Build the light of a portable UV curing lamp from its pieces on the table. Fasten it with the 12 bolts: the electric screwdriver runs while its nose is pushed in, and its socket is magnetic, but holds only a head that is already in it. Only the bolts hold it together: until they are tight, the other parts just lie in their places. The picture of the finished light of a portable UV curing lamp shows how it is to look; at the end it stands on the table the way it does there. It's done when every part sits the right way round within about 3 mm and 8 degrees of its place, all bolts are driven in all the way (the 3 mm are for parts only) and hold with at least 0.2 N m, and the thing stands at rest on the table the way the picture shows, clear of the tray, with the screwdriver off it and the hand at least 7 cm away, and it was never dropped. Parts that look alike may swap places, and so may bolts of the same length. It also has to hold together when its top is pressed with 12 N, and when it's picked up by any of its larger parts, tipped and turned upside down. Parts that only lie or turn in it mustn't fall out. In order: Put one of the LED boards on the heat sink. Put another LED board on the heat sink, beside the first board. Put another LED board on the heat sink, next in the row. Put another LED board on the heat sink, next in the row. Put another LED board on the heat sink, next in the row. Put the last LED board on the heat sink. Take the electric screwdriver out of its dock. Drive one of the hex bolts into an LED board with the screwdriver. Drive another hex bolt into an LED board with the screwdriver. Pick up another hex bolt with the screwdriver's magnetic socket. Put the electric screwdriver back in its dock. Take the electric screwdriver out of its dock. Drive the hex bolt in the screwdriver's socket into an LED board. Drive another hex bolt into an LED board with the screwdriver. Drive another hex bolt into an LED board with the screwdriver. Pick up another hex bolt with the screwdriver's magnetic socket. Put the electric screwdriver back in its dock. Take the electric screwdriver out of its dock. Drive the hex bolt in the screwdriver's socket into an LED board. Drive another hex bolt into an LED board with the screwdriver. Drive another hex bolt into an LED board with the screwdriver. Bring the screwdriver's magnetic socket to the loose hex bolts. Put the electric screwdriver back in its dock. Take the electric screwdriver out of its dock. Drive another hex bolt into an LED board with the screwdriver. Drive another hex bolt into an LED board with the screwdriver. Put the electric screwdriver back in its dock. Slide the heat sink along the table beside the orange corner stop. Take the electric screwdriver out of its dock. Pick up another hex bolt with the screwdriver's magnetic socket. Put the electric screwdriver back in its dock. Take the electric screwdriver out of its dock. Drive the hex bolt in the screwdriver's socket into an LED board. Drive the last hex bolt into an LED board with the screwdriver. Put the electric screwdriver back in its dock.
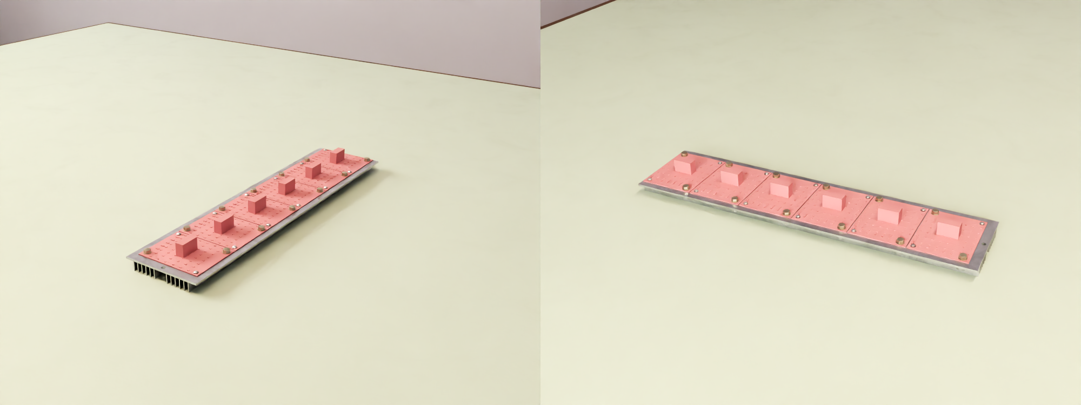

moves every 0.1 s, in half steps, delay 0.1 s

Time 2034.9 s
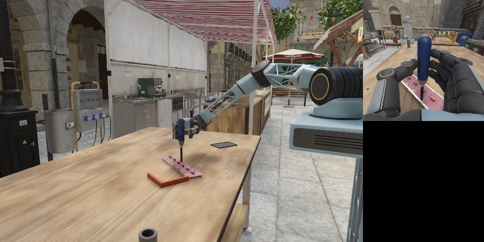C509 R501561546463502407407501537025t500475675i530523678m500523678r470524677e614490584

R485496461529500488500
R484496456533500486500
R483498453535500487500
R486500460531500489500
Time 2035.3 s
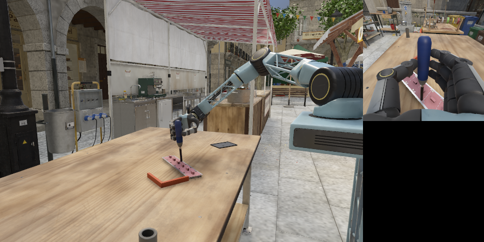C509 R498561538464524410407501537025t500475675i530523678m500523678r470524677e611474581

R488500471523500491500
R492498483513500494500
R496494492507500497500
R495484497
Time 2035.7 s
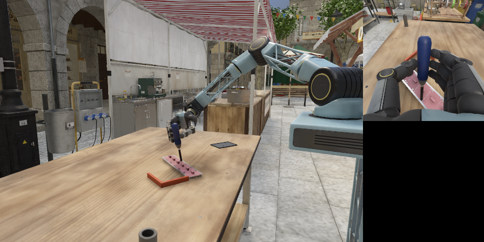C509 R495562532466539414407501537025t500475675i530523678m500523678r470524677e606461576

R486474496503500499500
R482472495
R486478496
R492488497
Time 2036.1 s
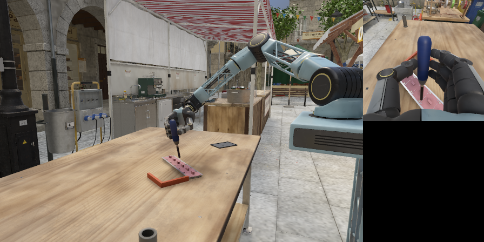C509 R493557531466541415407501537025t500475675i530523678m500523678r470524677e605457574

hold
hold
hold
hold
hold
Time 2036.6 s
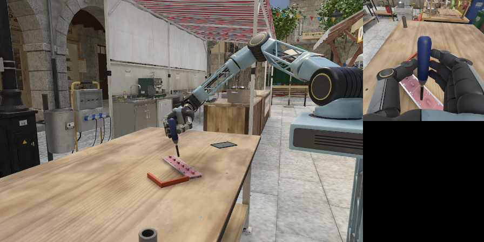C509 R492556531466540415407501537025t500475675i530523678m500523678r470524677e604456573

hold
hold
hold
hold
hold
hold
hold
hold
hold
hold
hold
hold
hold
hold
hold
hold
hold
hold
hold
hold
hold
hold
hold
hold
hold
Rr500486495
hold
hold
hold
hold
hold
hold
hold
hold
hold
hold
hold
hold
hold
hold
hold
hold
hold
hold
hold
hold
hold
hold
hold
hold
Rm500486495
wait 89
Rt500523491
hold
hold
hold
hold
hold
hold
hold
hold
hold
hold
hold
hold
hold
hold
hold
hold
hold
hold
hold
hold
hold
hold
hold
hold
hold
hold
hold
hold
hold
hold
R500494500
R501482496
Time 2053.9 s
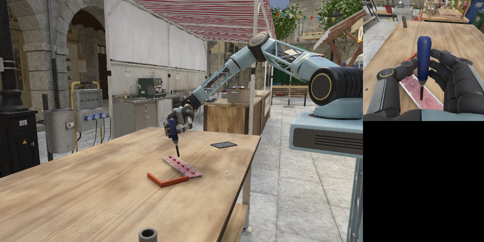C509 R492556531466540415407501537025t500475675i530523678m500523678r470523677e605456573

R502466487
R500444474500498500500
R499426461497498501500
R499424447496496502500r500487496
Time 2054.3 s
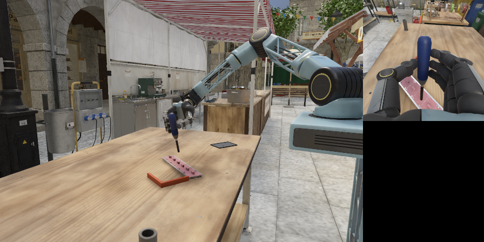C509 R492547527467540415407501537025t500475675i530523678m500523678r470523677e606451571

R497432438494496501500
R496450426492494502500
R498468412488492504500
R497484402488492504500
